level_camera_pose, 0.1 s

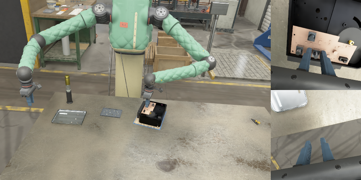R -617 870 1244, 1 100 0, -5 0 -100, 24. L 140 961 1414, 0 100 1, -30 1 -95, 23. Base. Camera 1041, 3 51 86, 100 -5 0
R346718561501600500495500400024 L535740604500600501470501405023 B500500500

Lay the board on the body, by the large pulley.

L535739604500600501470501405023
